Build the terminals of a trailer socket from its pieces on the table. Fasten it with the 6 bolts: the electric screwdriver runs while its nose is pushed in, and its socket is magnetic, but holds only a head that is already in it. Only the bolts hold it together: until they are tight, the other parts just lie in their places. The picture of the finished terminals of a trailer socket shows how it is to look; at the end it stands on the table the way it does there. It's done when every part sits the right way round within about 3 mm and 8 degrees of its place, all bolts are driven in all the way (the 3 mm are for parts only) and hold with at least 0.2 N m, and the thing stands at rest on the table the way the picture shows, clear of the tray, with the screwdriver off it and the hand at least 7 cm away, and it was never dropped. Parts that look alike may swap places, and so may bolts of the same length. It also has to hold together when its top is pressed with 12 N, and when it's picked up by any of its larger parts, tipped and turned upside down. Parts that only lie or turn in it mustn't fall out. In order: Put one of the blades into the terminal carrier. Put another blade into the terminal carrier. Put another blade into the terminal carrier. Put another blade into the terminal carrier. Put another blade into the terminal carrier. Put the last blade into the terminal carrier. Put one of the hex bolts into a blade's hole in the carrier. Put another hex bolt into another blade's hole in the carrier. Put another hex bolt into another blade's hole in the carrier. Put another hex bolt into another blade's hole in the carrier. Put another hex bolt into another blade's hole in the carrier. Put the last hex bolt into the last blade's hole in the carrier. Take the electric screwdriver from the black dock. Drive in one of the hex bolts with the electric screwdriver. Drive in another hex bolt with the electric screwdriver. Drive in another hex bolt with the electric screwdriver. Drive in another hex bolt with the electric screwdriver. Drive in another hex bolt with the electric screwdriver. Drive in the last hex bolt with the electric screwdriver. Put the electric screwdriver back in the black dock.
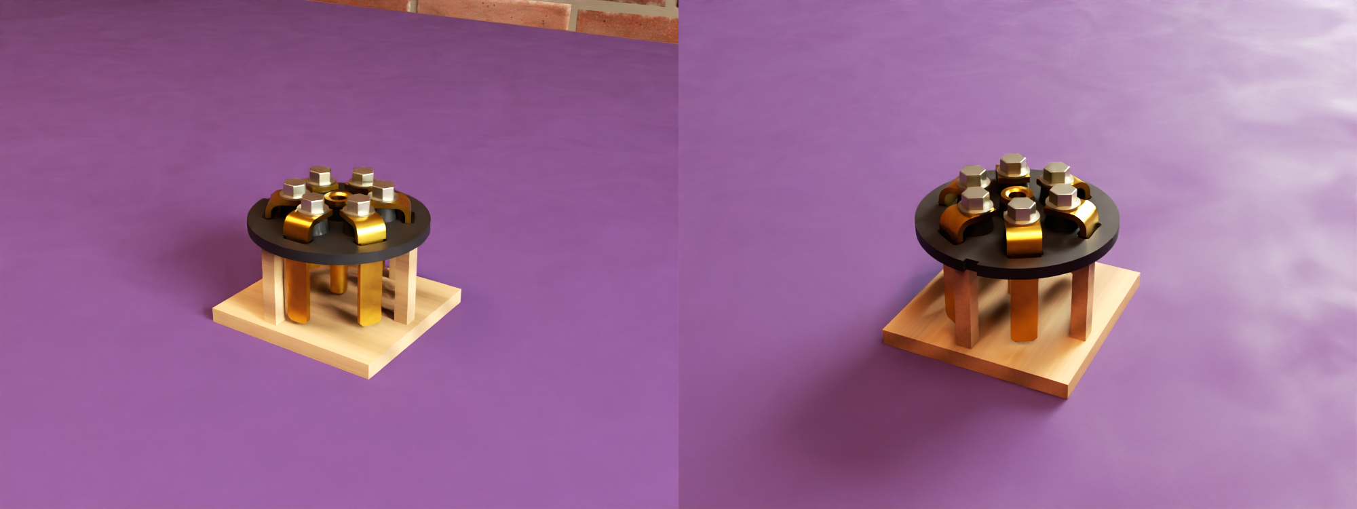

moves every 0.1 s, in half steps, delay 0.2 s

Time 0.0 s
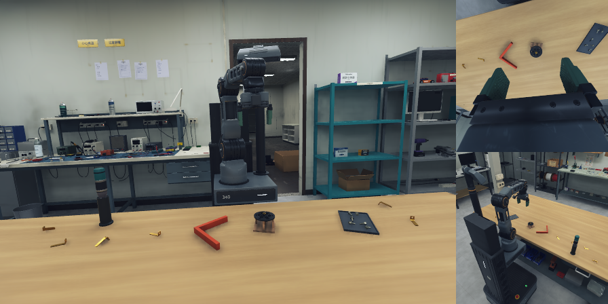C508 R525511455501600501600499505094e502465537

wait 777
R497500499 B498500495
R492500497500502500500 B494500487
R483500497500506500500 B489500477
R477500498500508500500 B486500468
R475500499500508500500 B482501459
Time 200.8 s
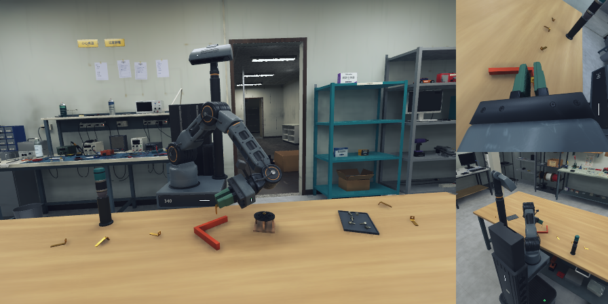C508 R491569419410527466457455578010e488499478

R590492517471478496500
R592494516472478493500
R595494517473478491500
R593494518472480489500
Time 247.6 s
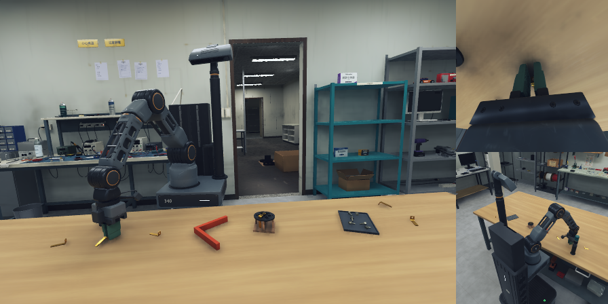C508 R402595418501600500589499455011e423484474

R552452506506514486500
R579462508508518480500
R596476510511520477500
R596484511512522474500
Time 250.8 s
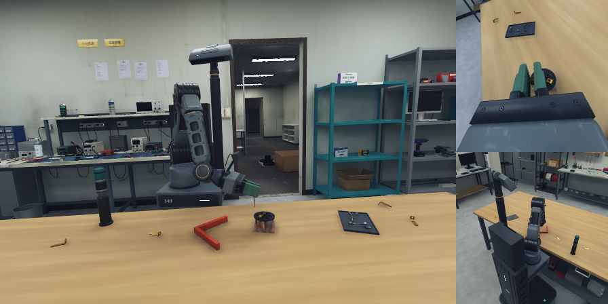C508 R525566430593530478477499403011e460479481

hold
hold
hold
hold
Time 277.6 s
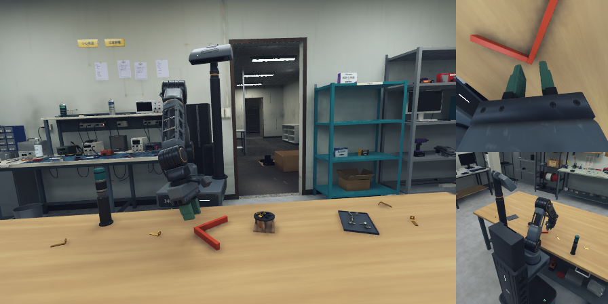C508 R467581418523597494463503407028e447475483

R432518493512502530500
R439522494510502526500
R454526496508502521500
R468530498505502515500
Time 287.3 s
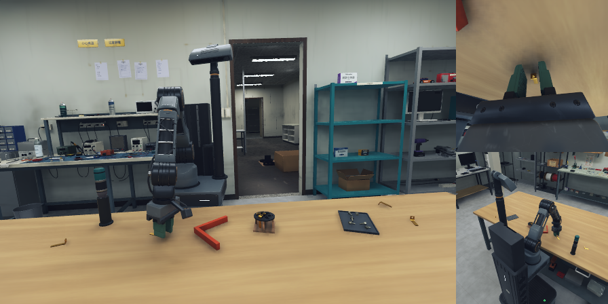C508 R445593416488599505459500409025e446483472

R500504500500500500497
hold
R500500500500500500497
hold
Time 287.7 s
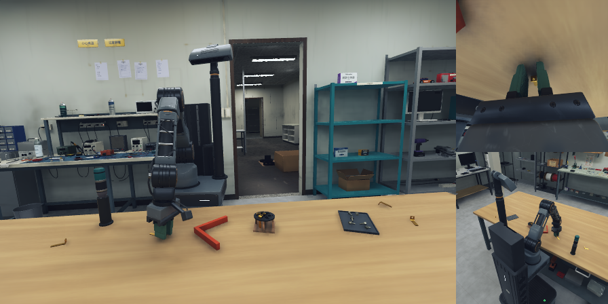C508 R444594416488599505459500409019e446484471

R500500500500500500497
hold
R500500500500500500497
hold
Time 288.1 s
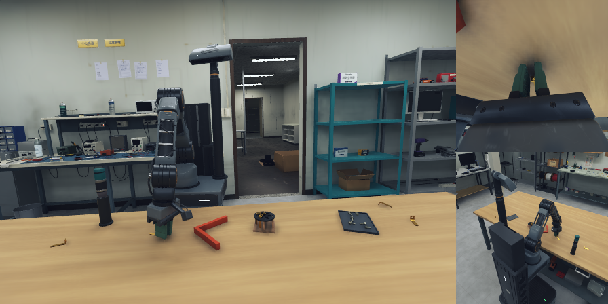C508 R444594416488599505459500409013e446484471

R500500500500500500497
hold
hold
hold
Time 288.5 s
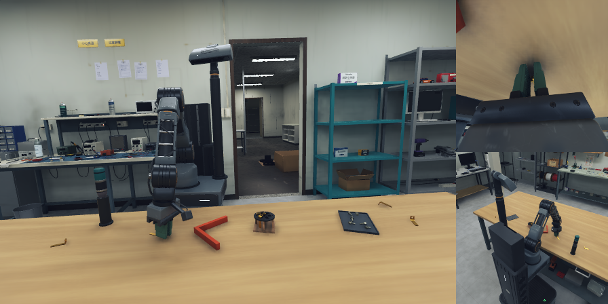C508 R444595416488599505459500409010e446484471

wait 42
R500498500
R500488500
R500476500
R510464502497498493500
R520454506495498485500
R538454510491498476500
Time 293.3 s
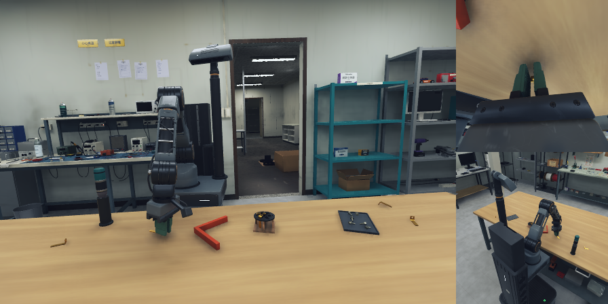C508 R445591416489599505459500409010e446483473

R555462513490498469500
R562474514489496468500
R561482515488496466500
R559488516490496465500
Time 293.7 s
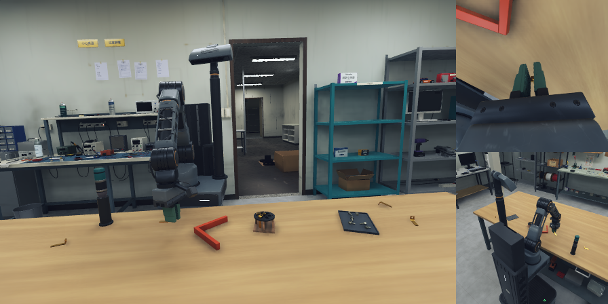C508 R454582418507600498461501408010e445477481

R556488515490498465500
R554490512488498466500
R553490512488496466500
R551488513488496466500
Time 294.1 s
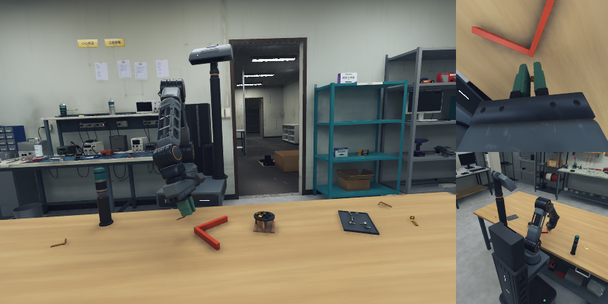C508 R467579421532594491464503407010e445474486

R550488512490496465500
R550488512489496463500
R550488512489498463500
R549488514488498466500
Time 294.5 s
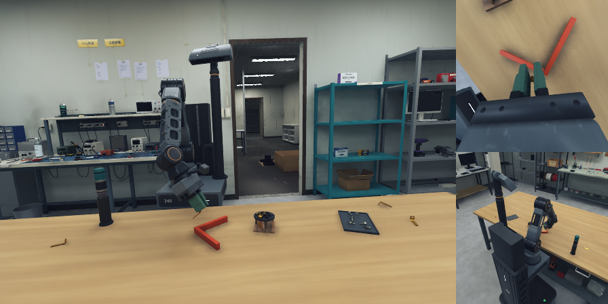C508 R478576424555582484467504406010e445473488

R549488514488496466500
R549488514488496466500
R549486514488496466500
R552486515488496466500
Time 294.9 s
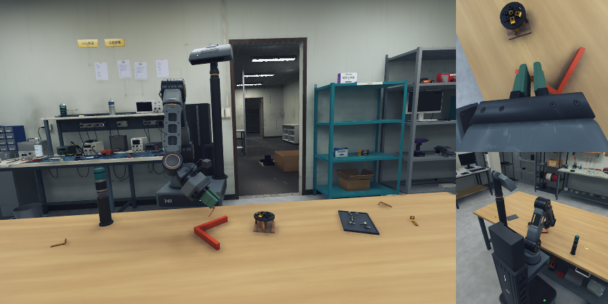C508 R488574427574563479470504405010e445473487

R553484514490498465500
R555484518490498465500
R557484517488496466500
R556486515490496469500
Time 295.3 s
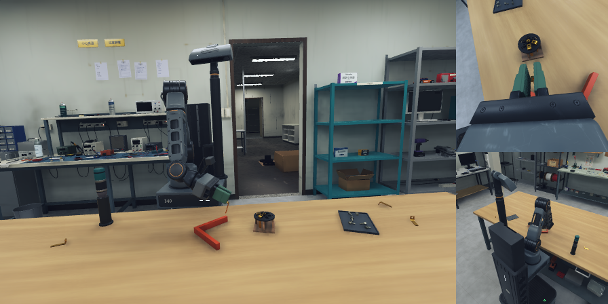C508 R500570430588541476473503404010e448475483

R555486513491496471500
R552490511491498478500
R545494505494498483500
R533498500497498488500
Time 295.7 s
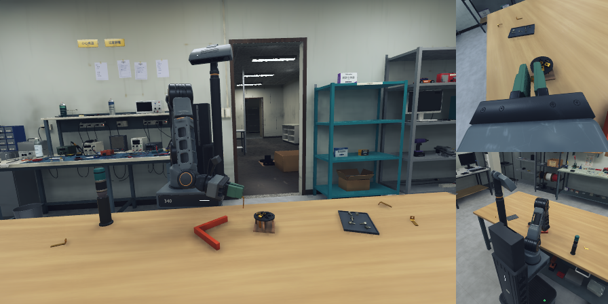C508 R512567434595519477476501403010e454480478

R522504494
R513504494
R507502497
R504502498
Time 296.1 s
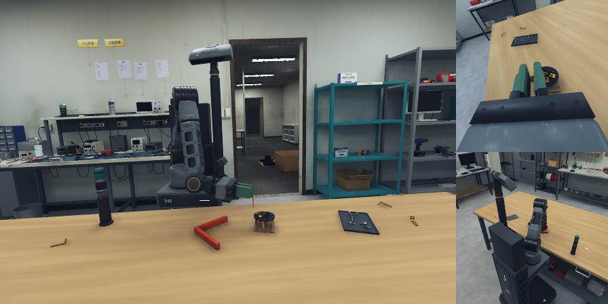C508 R518568433597512477477501403010e459483475

hold
hold
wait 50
R505500496
R512500492
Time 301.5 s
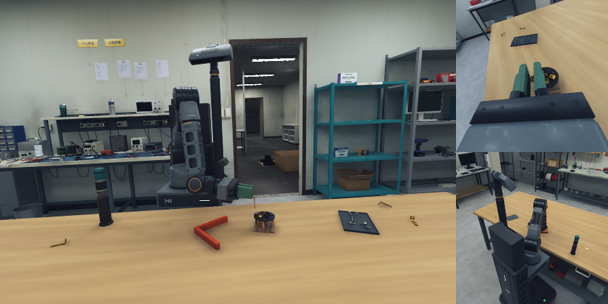C508 R519568433597512477477501403010e459483475

R518500487
R523500482
R531500476500498500500
R536502474
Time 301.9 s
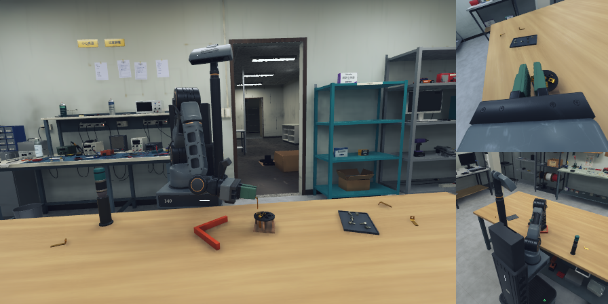C508 R522568431597512477477501403010e461484474

R534502475
R529500477502500499500
R524504484
R516508488
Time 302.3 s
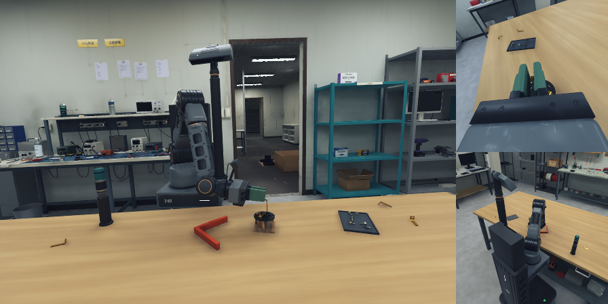C508 R529568426597512478478501402010e464487473

R508510494
R501508497
R500506500
R500504500
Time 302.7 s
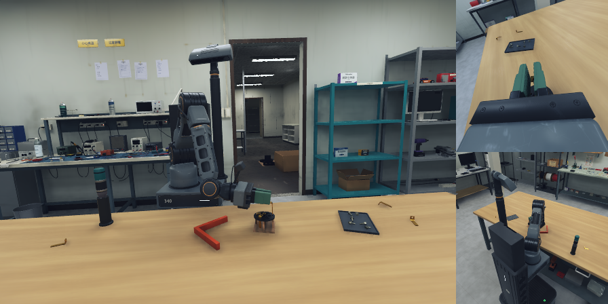C508 R532570424597512478478502402010e466489471

hold
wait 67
R498502501
hold
R498502501
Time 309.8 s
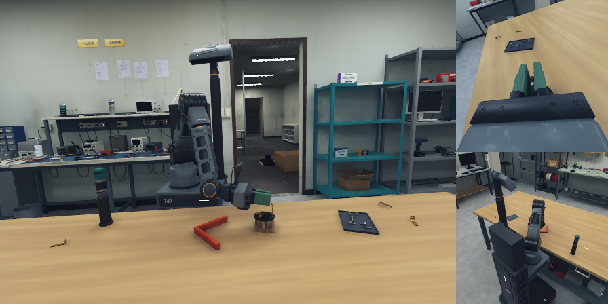C508 R532571423597512478478502402010e467490470

R500502500
hold
R500502500
R500504500
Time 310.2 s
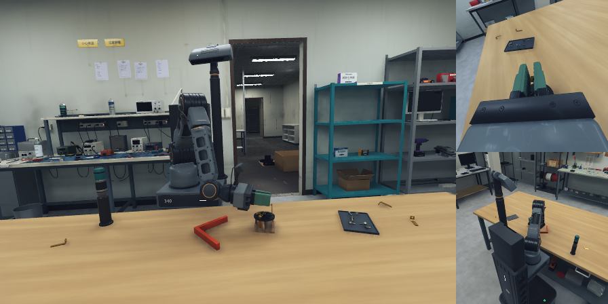C508 R532571424597512478478502403010e467490470

R500504500
R500504500
R500504500
R500506500
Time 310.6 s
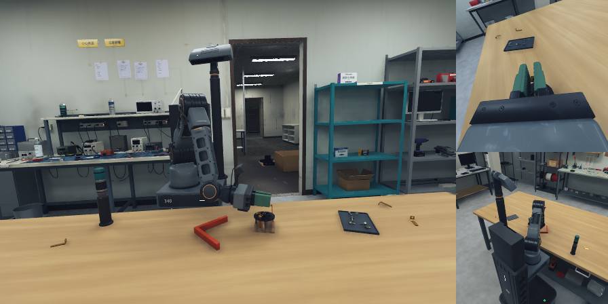C508 R532572424597511478478502403010e467491470

R500506500
R500508500
R500510500
R500510500
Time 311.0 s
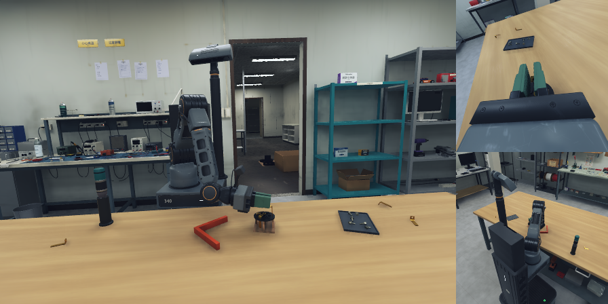C508 R532573424597512478478502402010e467491469

R500508500
R499508498
R499508498
R500510500
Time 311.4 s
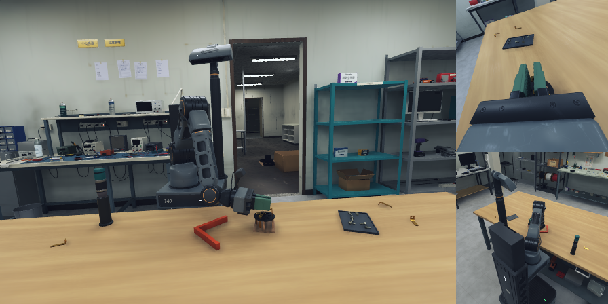C508 R532575424597512478478502402010e468493468

R500510500
R500510500
R500508500
R500508500
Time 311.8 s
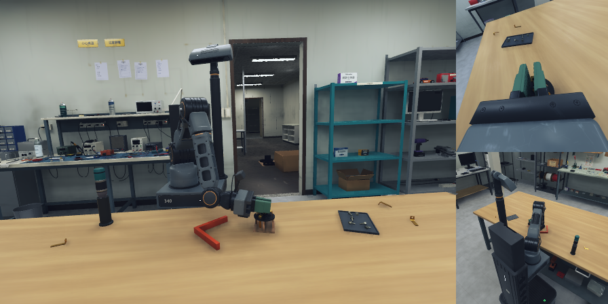C508 R532577423597512478478502403010e468494467

R500508500
R500508500
hold
hold
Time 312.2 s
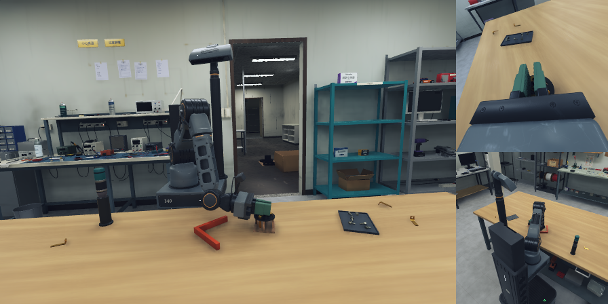C508 R532579423597512478478502403010e469496466

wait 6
R498502501500500500505
hold
hold
hold
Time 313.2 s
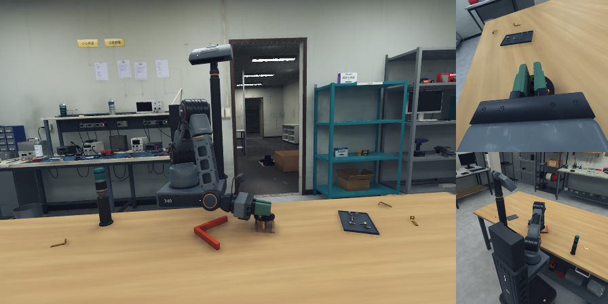C508 R532579423597511478478501402010e469496466

hold
hold
hold
hold
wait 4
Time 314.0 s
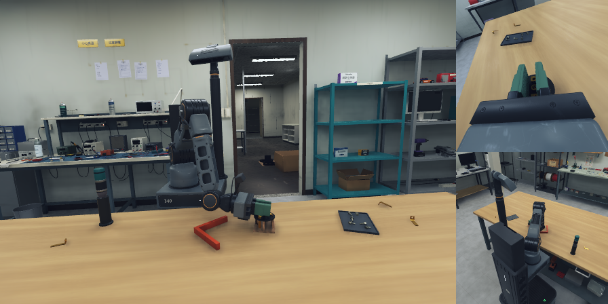C508 R532579424597511478478501402015e469496466

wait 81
R497494499
R492484502
R479472501499500503500
R459466502499498507500
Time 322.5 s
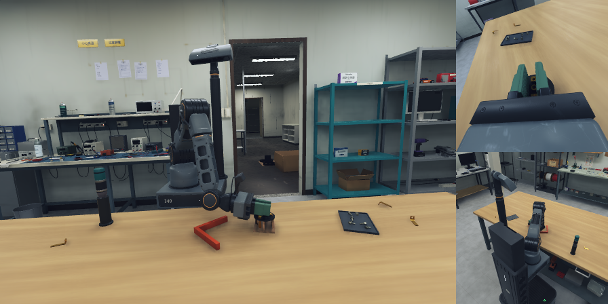C508 R532579423597512478478501403015e469496466

R436470500499496512512
R412484498498494519500
R398498496498492523500
R391506495500492527500
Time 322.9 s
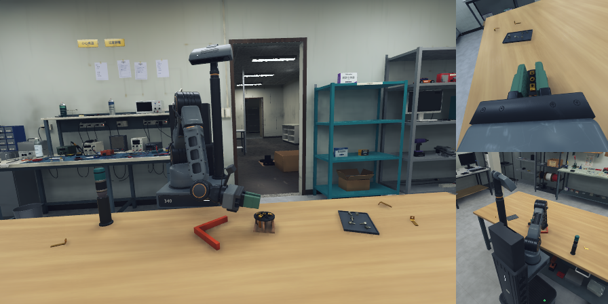C508 R521572424596518480480499402015e462489470

R390512493499490529500
R391514495498490532500
R391512495496490533500
R391512495497488535500
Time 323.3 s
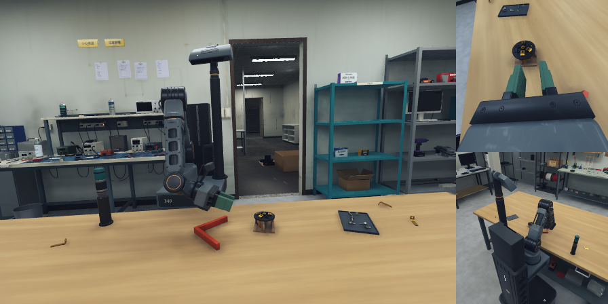C508 R498574422592536485487494401027e449483472

R392514492498488537500
R394512491498488537500
R395512493498488537500
R396512492496488538500
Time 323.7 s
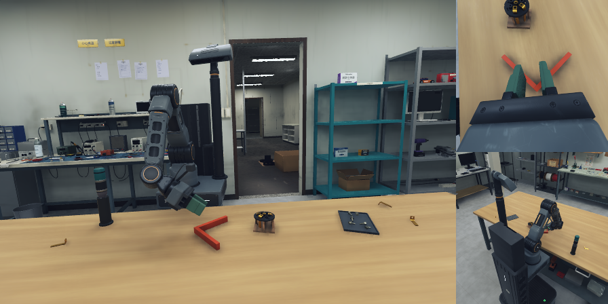C508 R475576421581558491497489401027e439480476

R397510494496490538500
R397510494498490537500
R397510494498488537500
R395510493497488539500
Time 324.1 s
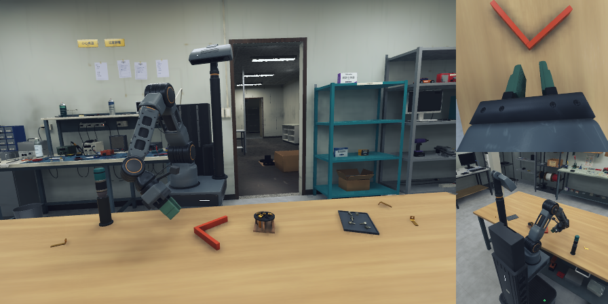C508 R452579419563577495508487401027e433478479

R395510493497488539500
R392510492498488537500
R389510491498490537500
R387508492498490537500
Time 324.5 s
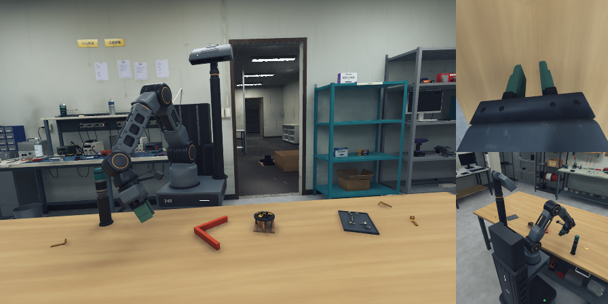C508 R430581418540592497520488403027e429478480

R385508491498488537500
R385508491497488535500
R387508490498490532500
R387506490497492530500
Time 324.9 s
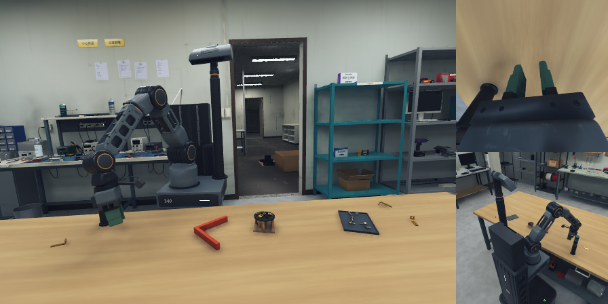C508 R405582416516599497530492405027e424480479

R394510491497492526500
R405512492497494521500
R426520493499496516500
R447526496499496512500
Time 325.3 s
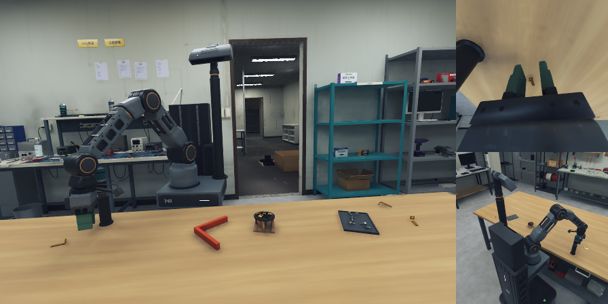C508 R382584414496600495537497407027e418484477

R468528498500496509500
R486526498
R497520499
R500512500
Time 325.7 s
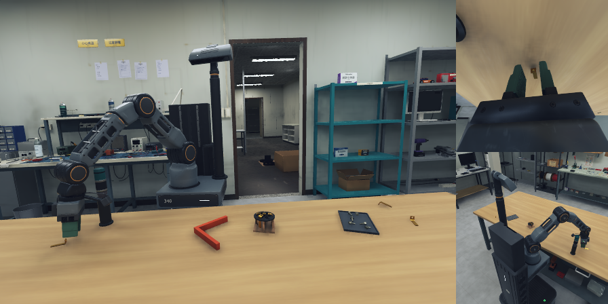C508 R372590413489599495539499408027e413488474

R500506500
hold
hold
hold
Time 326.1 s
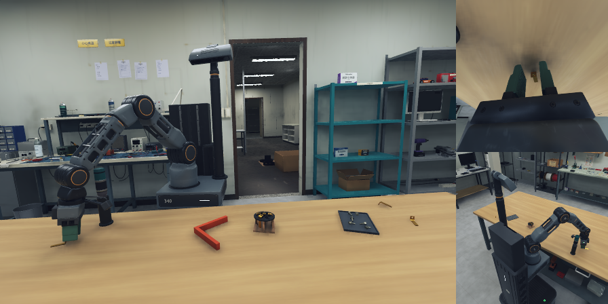C508 R372592413489599494539499408027e412490473

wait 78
R500500500500500500497
R500504500
R500508500500500500497
R500510500
R500510500500500500497
hold
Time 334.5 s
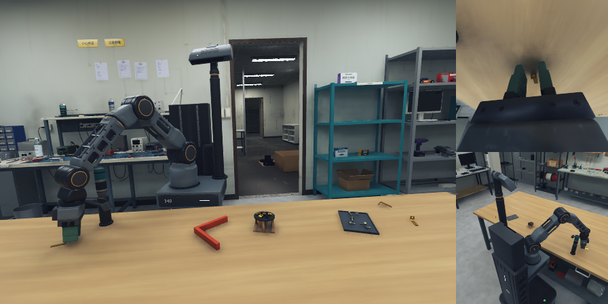C508 R372593413489599495539499408024e412490473

R500504500500500500497
hold
R500502500500500500497
hold
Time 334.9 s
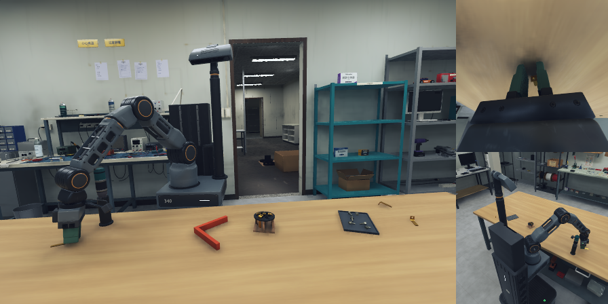C508 R372594413489599495539500408018e412491472

R500500500500500500497
hold
R500498500500500500497
hold
